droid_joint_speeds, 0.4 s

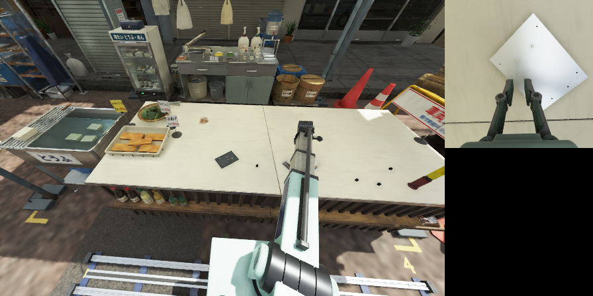R joints 21 86 111 133 -14 -78 76, 716 -314 95, 5 -27 -96, -99 8 -7, 21. Torso joints 630. Base. Head 3 48. Camera 34 174 858, 66 4 -75, 6 -100 0

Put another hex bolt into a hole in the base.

[-0.12, 0.00, -0.053, -0.054, 0.55, 0.09, 0.46, 0.78, 0.000, 0.000, 0.000, 0.000, 0.00, 0.00]
